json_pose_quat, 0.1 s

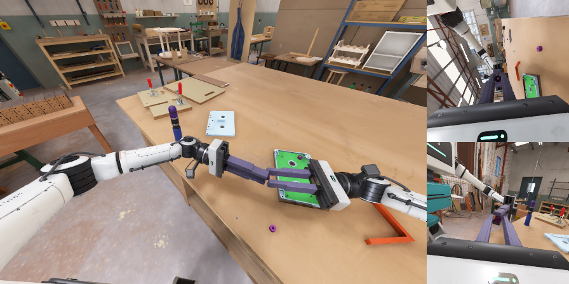R 400 -124 164, 0 100 0, 100 0 0, 29. L 399 -99 163, -34 -94 0, 0 0 -100, 18. Base. Camera 152 11 515, 72 9 -68, 13 -99 0
{"right": {"position": [0.400, -0.124, 0.164], "rotation": [0.501, -0.499, -0.502, -0.499], "gripper": 0.029}, "left": {"position": [0.399, -0.099, 0.163], "rotation": [0.124, -0.123, -0.697, 0.696], "gripper": 0.018}, "base": [0.000, 0.000, 0.000]}

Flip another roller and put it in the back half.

{"right": {"position": [0.399, -0.123, 0.164], "gripper": 0.013}, "left": {"gripper": 0.013}}
